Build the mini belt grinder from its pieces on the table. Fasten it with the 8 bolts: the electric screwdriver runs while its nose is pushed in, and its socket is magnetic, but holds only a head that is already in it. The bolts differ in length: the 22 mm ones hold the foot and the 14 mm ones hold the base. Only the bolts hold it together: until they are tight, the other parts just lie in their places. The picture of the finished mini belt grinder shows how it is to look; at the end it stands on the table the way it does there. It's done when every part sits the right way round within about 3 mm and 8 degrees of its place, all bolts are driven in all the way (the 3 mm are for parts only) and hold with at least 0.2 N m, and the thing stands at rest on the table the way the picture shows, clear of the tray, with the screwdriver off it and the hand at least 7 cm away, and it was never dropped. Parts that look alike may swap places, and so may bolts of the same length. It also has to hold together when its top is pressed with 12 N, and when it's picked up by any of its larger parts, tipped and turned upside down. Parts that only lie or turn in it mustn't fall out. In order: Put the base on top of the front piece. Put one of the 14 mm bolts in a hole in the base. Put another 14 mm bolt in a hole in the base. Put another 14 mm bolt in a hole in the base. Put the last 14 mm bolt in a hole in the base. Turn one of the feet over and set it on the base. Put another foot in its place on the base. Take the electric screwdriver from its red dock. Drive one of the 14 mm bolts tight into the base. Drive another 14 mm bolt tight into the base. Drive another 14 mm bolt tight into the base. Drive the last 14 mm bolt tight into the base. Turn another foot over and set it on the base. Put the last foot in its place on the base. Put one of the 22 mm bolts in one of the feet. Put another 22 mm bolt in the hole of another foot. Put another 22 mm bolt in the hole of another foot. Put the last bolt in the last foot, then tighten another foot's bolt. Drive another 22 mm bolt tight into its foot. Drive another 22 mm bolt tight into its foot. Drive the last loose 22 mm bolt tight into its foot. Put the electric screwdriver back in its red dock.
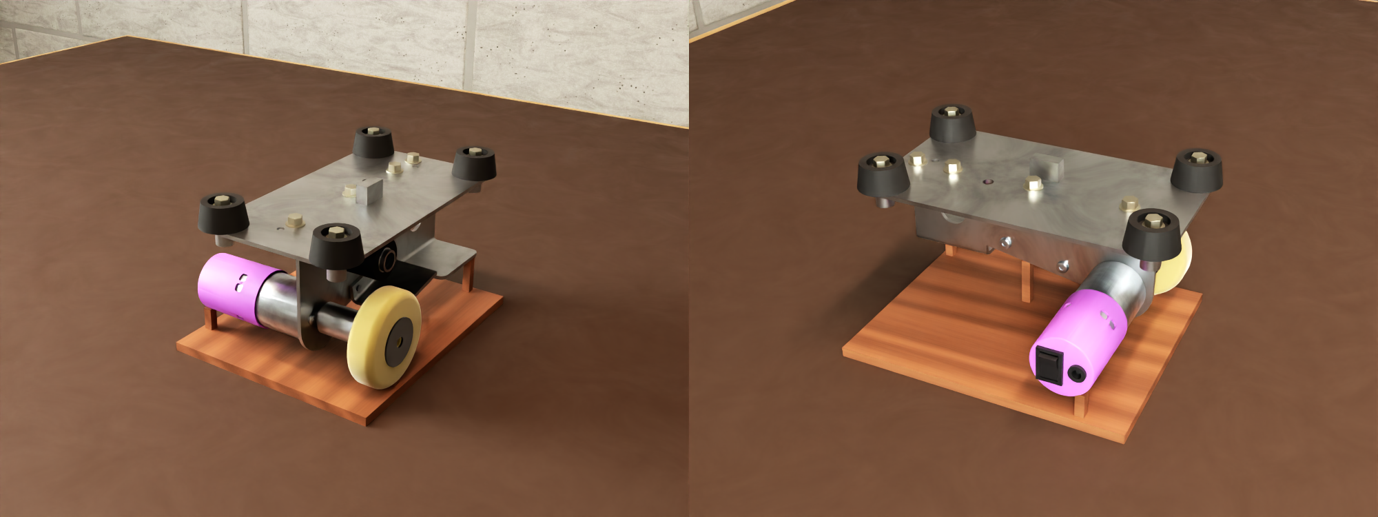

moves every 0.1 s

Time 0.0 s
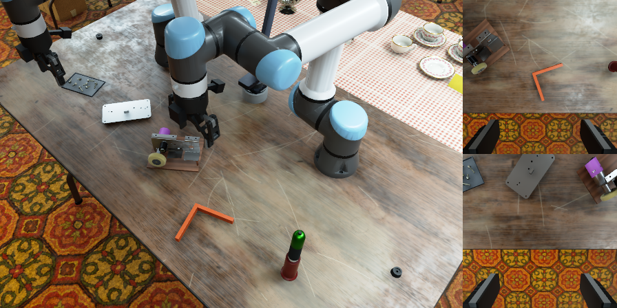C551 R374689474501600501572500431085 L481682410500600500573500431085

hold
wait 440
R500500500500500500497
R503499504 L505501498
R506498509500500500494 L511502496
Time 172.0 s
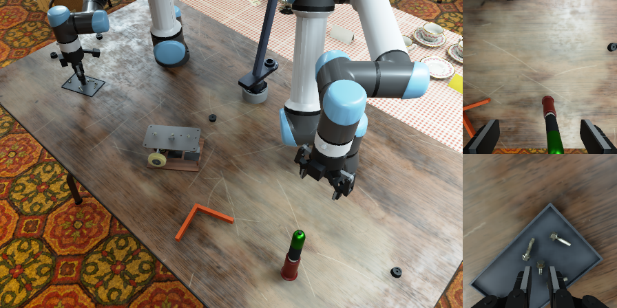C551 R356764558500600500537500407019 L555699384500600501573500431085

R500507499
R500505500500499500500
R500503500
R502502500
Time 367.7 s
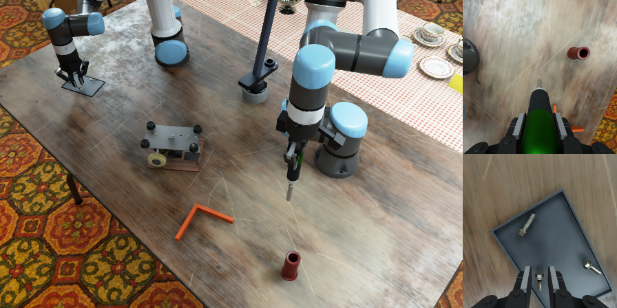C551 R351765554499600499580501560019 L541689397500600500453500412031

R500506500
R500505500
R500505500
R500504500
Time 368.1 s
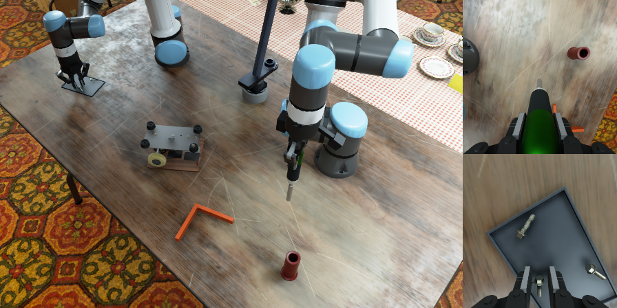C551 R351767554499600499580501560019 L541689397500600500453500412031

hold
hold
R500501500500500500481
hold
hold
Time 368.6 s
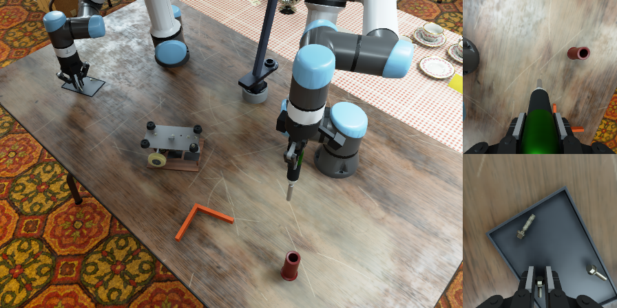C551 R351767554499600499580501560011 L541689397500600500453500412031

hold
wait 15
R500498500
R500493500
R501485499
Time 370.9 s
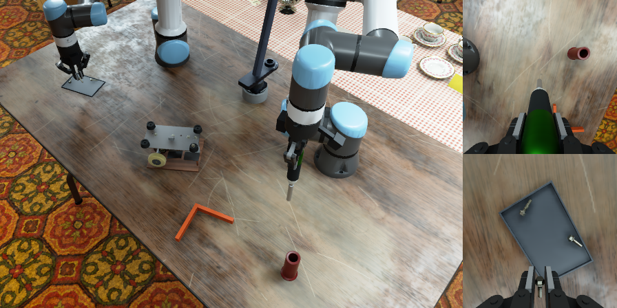C551 R358751550496600502580502560011 L541689397500600500453500412031

R532468479507500505500
R535472477509500506500
R537476476511501507500
R538479476512501508500
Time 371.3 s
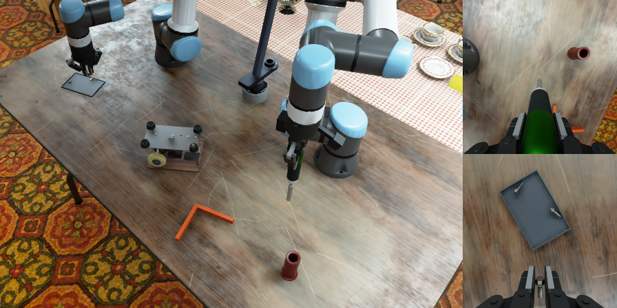C551 R373739540485597517580501560011 L541689397500600500453500412031

R540481475513500508500
R541483474513500508500
R540485473512500508500
R540487473512501508500
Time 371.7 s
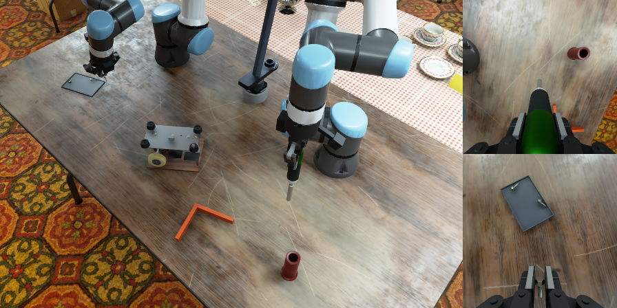C551 R390731529472589535580501560011 L541689397500600500453500412031

R541490474513501508500
R543490473513501508500
R542491472513501508500
R543492472513501508500
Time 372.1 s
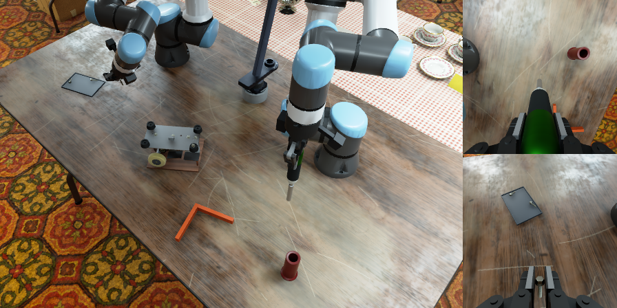C551 R409726517461576551580501560011 L541689397500600500453500412031

R543494473513501509500
R542495473513501509500
R542496472514501509500
R541497473514501508500
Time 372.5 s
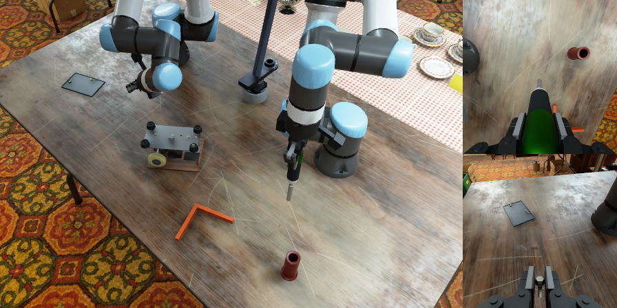C551 R427723505451559564580501560011 L541689397500600500453500412031

R543498472514501508500
R543500472514501509500
R543502472514501510500
R542503473514502510500
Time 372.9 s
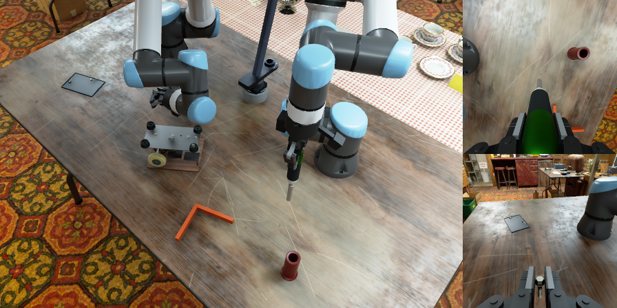C551 R446722493444539573580500560011 L541689397500600500453500412031

R544504471513502509500
R544506471513501508500
R543508472511501508500
R541511474509501506500
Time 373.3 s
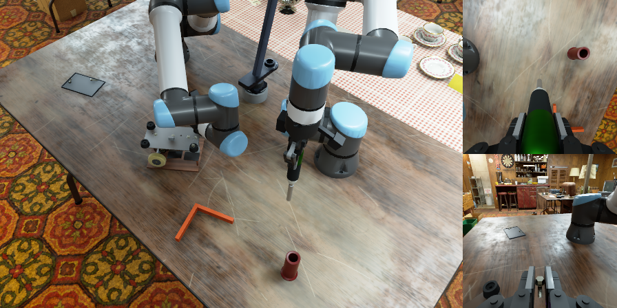C551 R465724479441521578580500560011 L541689397500600500453500412031

R538514476506501504500
R530517481504501503500
R519520489
R509520496
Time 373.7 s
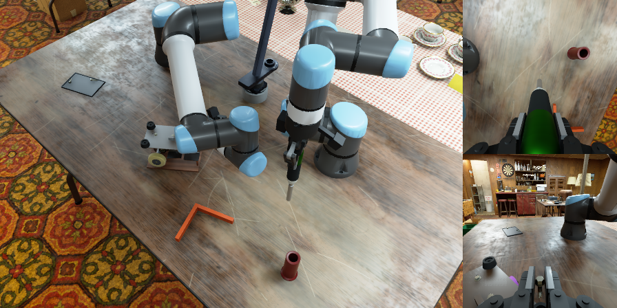C551 R476730473441516579580500559011 L541689397500600500453500412031

R503516499
R500510500500500500500
R499505500
hold
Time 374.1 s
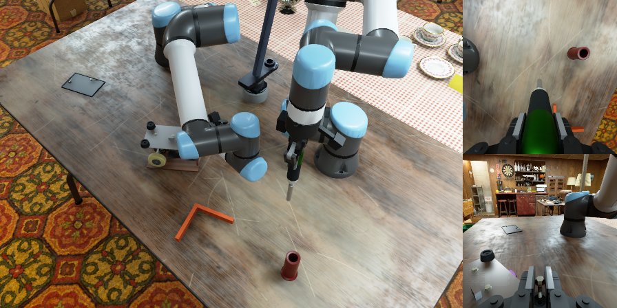C551 R476734473441515579580500559011 L541689397500600500453500412031

hold
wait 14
R500501500
R500504500
R500506500
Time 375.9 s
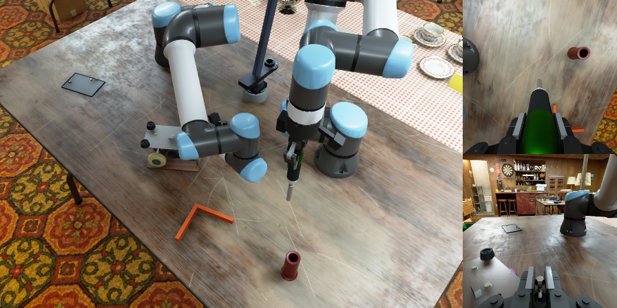C551 R476735473441515580580500559011 L541689397500600500453500412031

R500505500
R500504500
R500503500
R500502500
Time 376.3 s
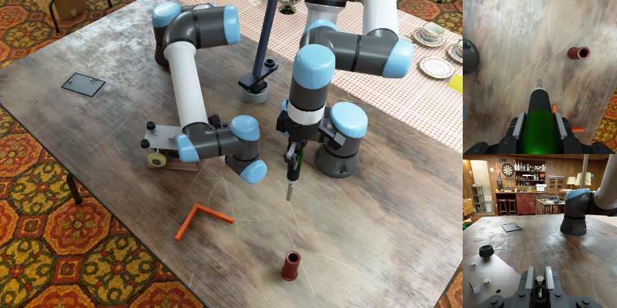C551 R476737472441515580580500559011 L541689397500600500453500412031

R500501500
hold
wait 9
R500501500
R500502500
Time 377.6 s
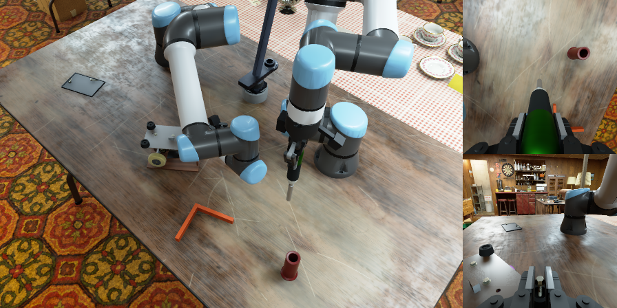C551 R476737472441515580580500559011 L541689397500600500453500412031

R500503500
R500504500
R500504500
R500503501
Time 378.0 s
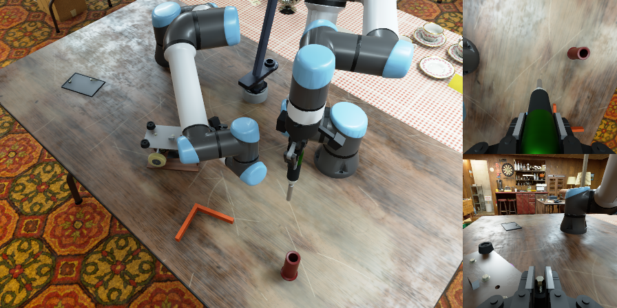C551 R476739473441515580580500559011 L541689397500600500453500412031

R500502501
R500502500
R500502499
R500502500
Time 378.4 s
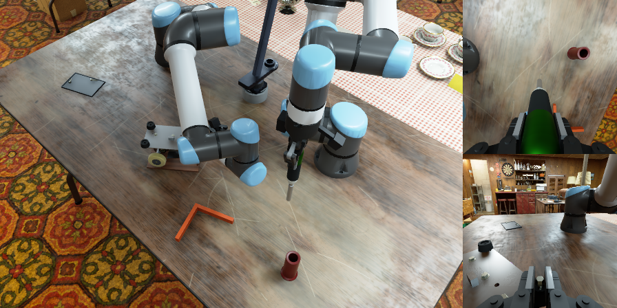C551 R476740473441515580580500559011 L541689397500600500453500412031

hold
hold
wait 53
R500500500500500500515
R500500500500500500505
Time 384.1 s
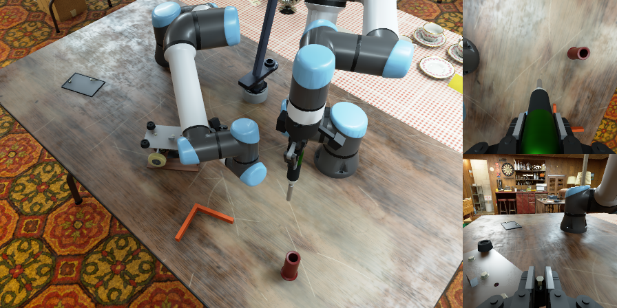C551 R476740473441515580580500559012 L541689397500600500453500412031

hold
hold
hold
R500496500
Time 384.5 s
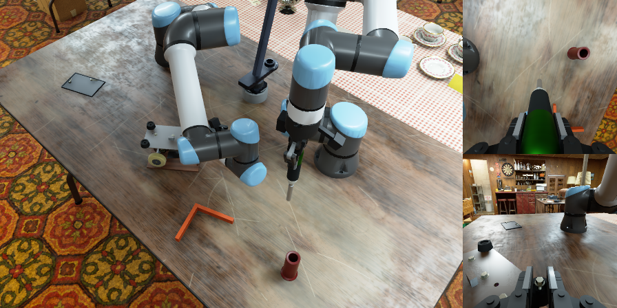C551 R476740473441515580580500559016 L541689397500600500453500412031

R500490500
R495483503
R488480508
R478481516499500498500
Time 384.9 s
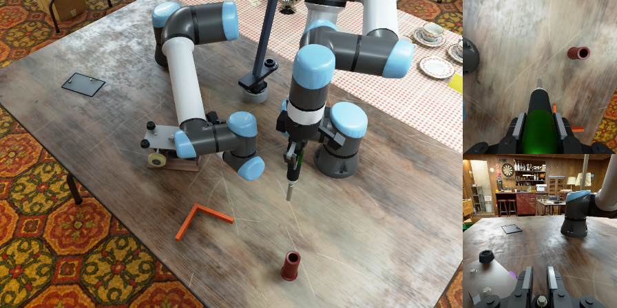C551 R473734475441515580581500559016 L541689397500600500453500412031

R470485523499500496500
R463488528497499493500
R461492530496498489500
R460495531495498486500
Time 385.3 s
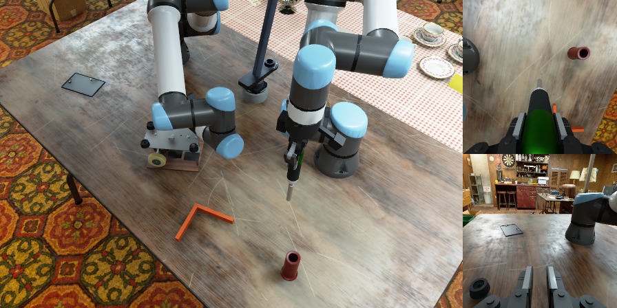C551 R458729487443523578580494560016 L541689397500600501453500412031

R458497532493497483500
R459498532492496482500
R458499532492496481500
R458501531492495481500
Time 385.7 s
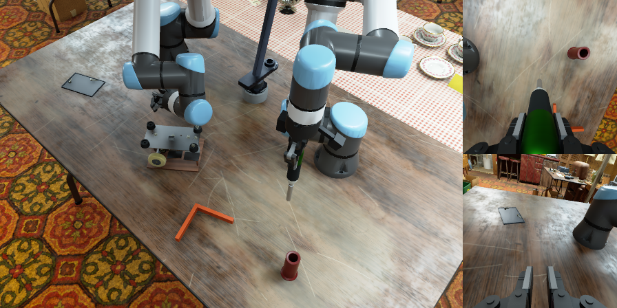C551 R440728501449545573574479564016 L541689397500600501453500412031

R460501531491494482500
R460502531491493482500
R459504531491493482503
R459505531491492483500
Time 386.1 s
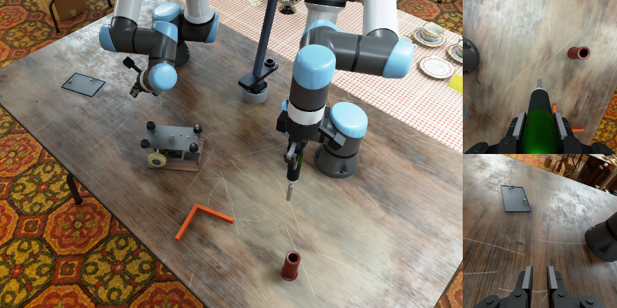C551 R422730516459566563561469573019 L541689397500600501453500412031

R460505530491492484500
R458506531490491485500
R458507532490491485500
R459508532490490486500
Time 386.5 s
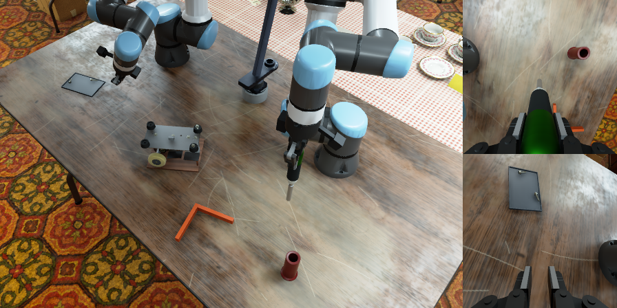C551 R404733530471582549544466583019 L541689397500600501453500412031

R459509531490490486500
R459511531490490487500
R459512531490490487500
R460514531489490488500
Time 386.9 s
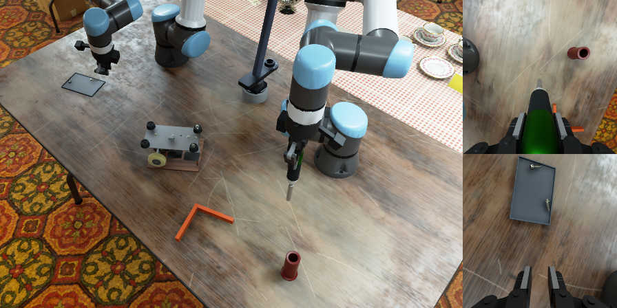C551 R386738544485594532525472593019 L541689397500600501453500412031

R461516530489490489500
R460519530490491490500
R460522529492492492500
R465526526494494495500
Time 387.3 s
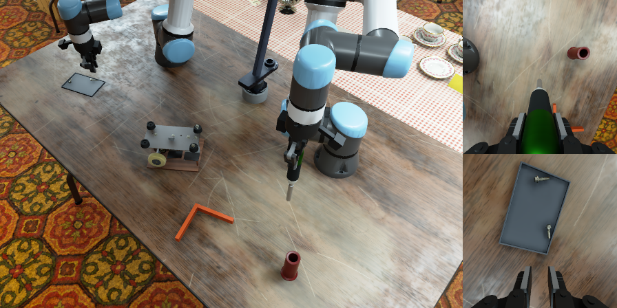C551 R370747557498599516509485598019 L541689397500600500453500412031

R471529522496496497500
R479529516498498499500
R487527510499499500500
R494520504
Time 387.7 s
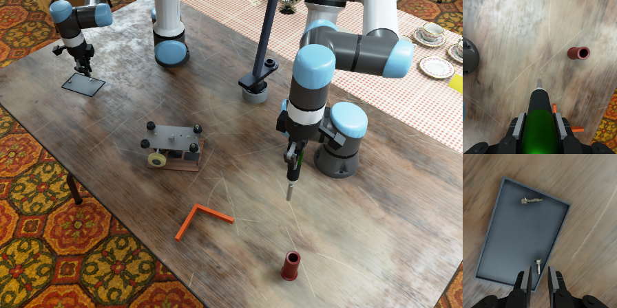C551 R361759564502599511505489599019 L541689397500600500453500412031

R497514501
R499508499
hold
R500500500
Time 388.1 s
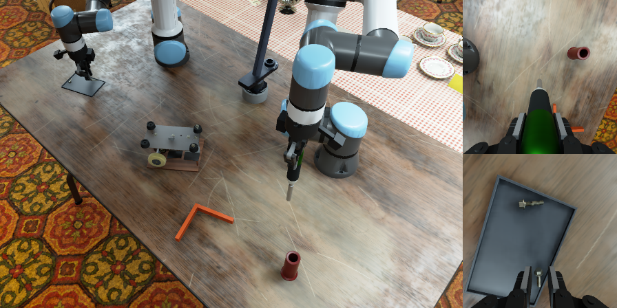C551 R360763564501599511504489599019 L541689397500600500453500412031

hold
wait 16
R500501500
R500503500
R499505499
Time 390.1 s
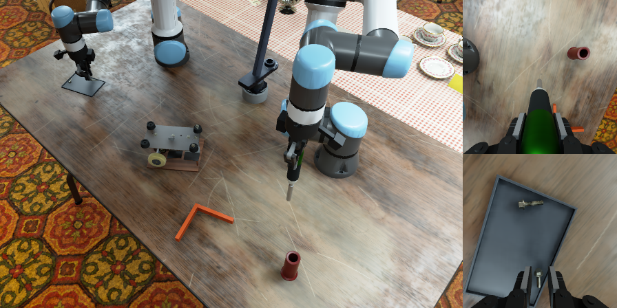C551 R360764564501599511504489599019 L541689397500600500453500412031

R499507499
R500507500
R500505500
R500503500
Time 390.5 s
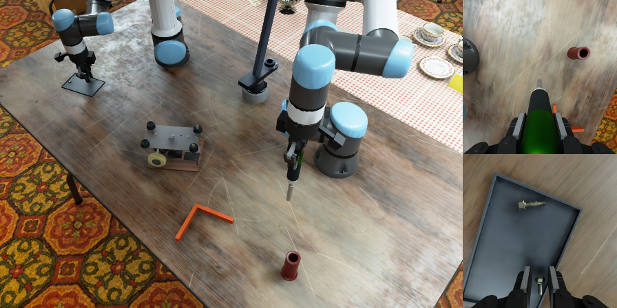C551 R360766564501599511504489599019 L541689397500600500453500412031

R500502500
hold
R500501500500500500481
hold
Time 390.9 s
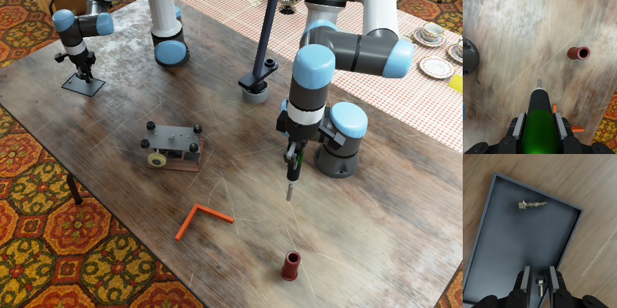C551 R360767564501599511504489599017 L541689397500600500453500412031

hold
hold
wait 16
R500498500
R500491500
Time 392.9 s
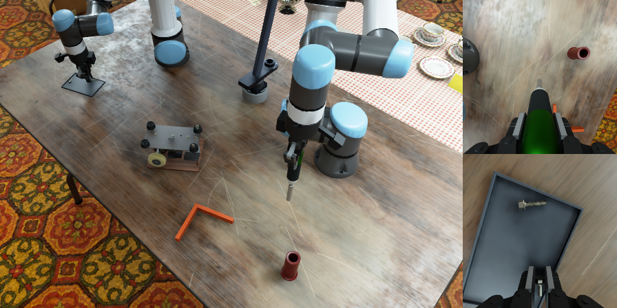C551 R360766564501599511504489599011 L541689397500600500453500412031

R501481498
R503472494500500501500
R507466488501501502500
R513463480503502504500
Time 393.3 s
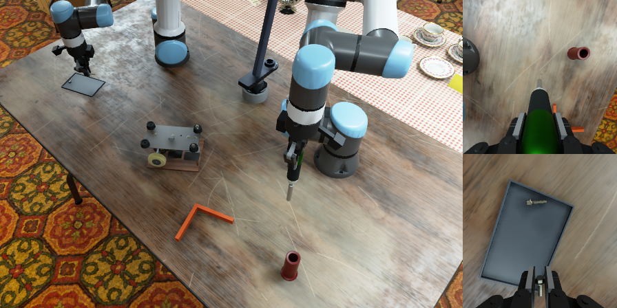C551 R361755561499599511505489599011 L541689397500600500453500412031

R519463473505503508500
R523467468506504511500
R525471464506505513500
R527475462506506515500
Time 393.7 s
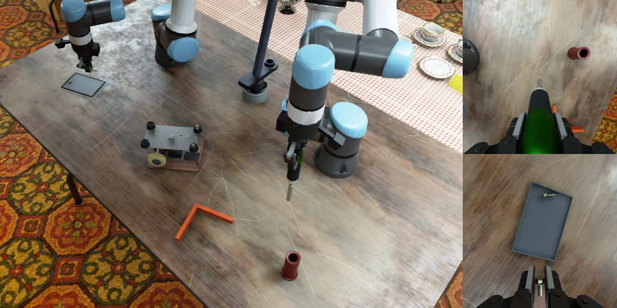C551 R371740548484596521513481597011 L541689397500600500453500412031

R527477462506506516500
R528480462506505516500
R528483461506505516500
R529485460506505517500
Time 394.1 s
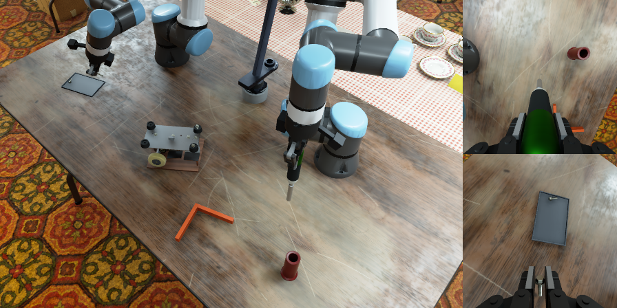C551 R383731531462586532527477594011 L541689397500600500453500412031

R529487460506505517500
R529490459505505517500
R529492459505505517500
R530493459505505517500
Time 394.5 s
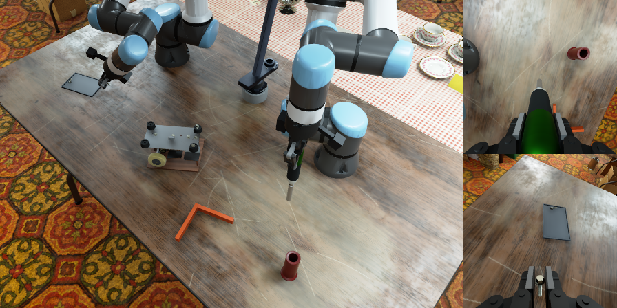C551 R396725513442570542539479589011 L541689397500600500453500412031

R531494458505504517500
R530496459505504517500
R530498459504504518500
R532499458504504518500
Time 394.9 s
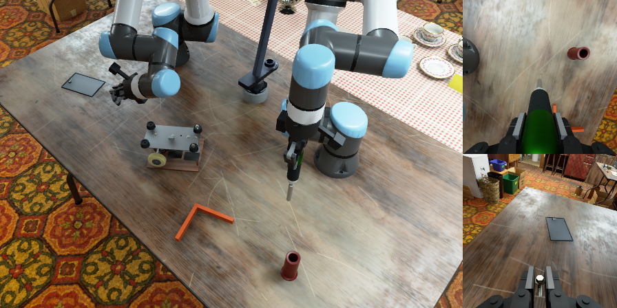C551 R409722494428550549549486586011 L541689397500600500453500412031

R532501458505503518500
R530503458505503518500
R529506458505503518500
R527508458504502515500
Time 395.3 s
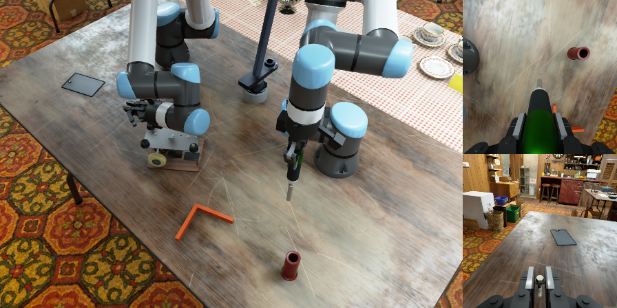C551 R423722475420527553554495584011 L541689397500600500453500412031

R525511461503502512500
R524514464503501509500
R518518472
R509521484501501502500
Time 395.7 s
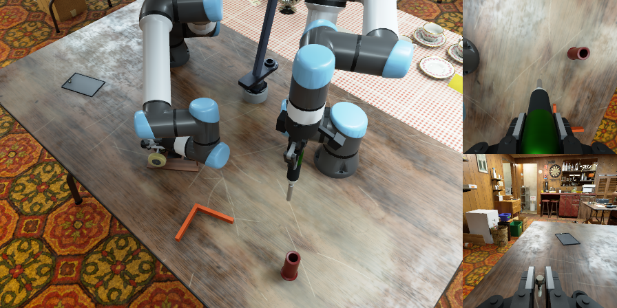C551 R434728459417515554555499584011 L541689397500600500453500412031

R503520493501501501500
R500515498
R499509500
hold
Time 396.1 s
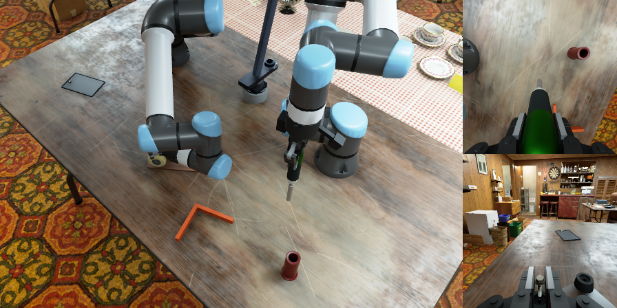C551 R435734457417514555555499583011 L541689397500600500453500412031

hold
hold
hold
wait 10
R500501500
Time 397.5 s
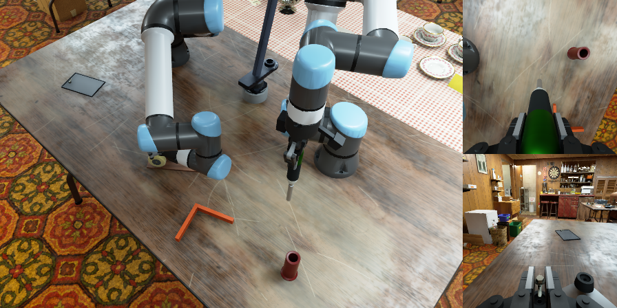C551 R435734457418514555555499583011 L541689397500600500453500412031

R500503500
R500506500
R500506499
R500504499
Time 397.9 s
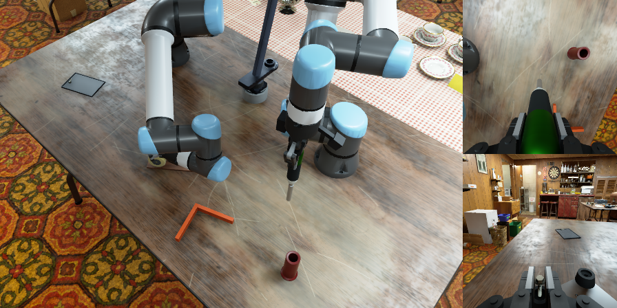C551 R435736457418514555555499583011 L541689397500600500453500412031

R499503500
R499503500
hold
hold
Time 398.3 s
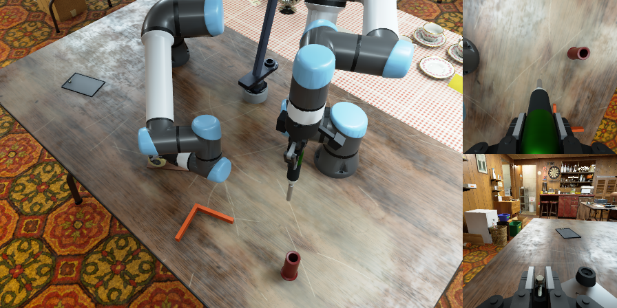C551 R434737457418514555555499583011 L541689397500600500453500412031

hold
hold
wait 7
R500501500
R500502500
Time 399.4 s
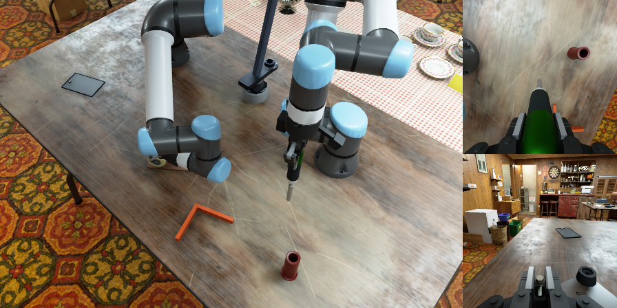C551 R434737457418514555555499583011 L541689397500600500453500412031

R500504501
R501504501
R501504501
hold
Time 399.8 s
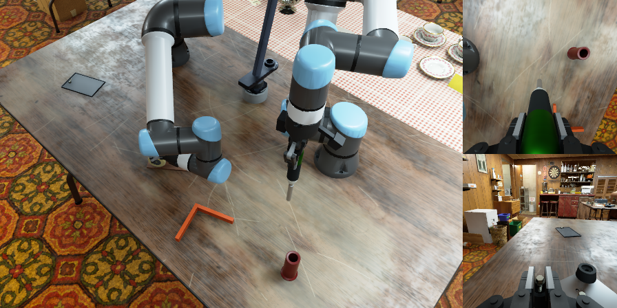C551 R435739458418514555555499583011 L541689397500600500453500412031

R500502500
R500503500
R500503500
hold
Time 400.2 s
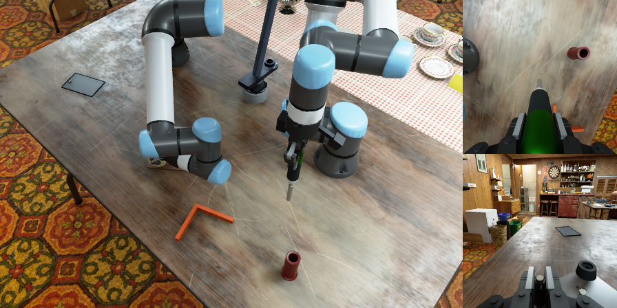C551 R435740458418514555555499583011 L541689397500600500453500412031

hold
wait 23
R500501500500500500514
R500501500500500500505
R500500500
